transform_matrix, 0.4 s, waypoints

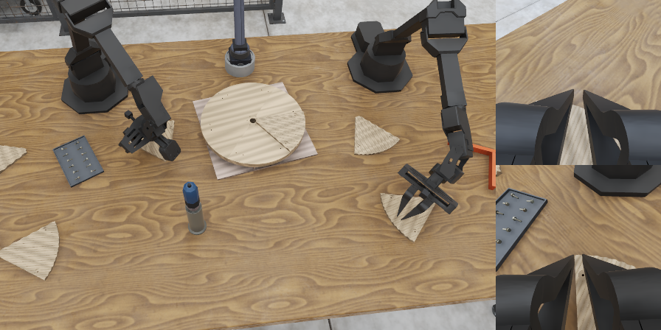R 289 -343 799, -39 -51 -76, -80 61 0, 9. L 624 346 824, 34 -53 -78, -79 -61 7, 10. Camera 1031 -111 1744, -54 8 -84, 11 99 2
right matrix: -0.464 -0.795 -0.391 0.289 -0.606 0.606 -0.514 -0.343 0.646 -0.002 -0.763 0.799; gripper: 0.009
left matrix: 0.510 -0.789 0.344 0.624 -0.591 -0.611 -0.527 0.346 0.625 0.065 -0.778 0.824; gripper: 0.010

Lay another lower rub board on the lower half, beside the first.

right matrix: -0.464 -0.795 -0.390 0.289 -0.607 0.607 -0.514 -0.343 0.645 -0.002 -0.764 0.799
left matrix: 0.531 -0.688 0.495 0.652 -0.507 -0.726 -0.465 0.400 0.679 -0.004 -0.734 0.804
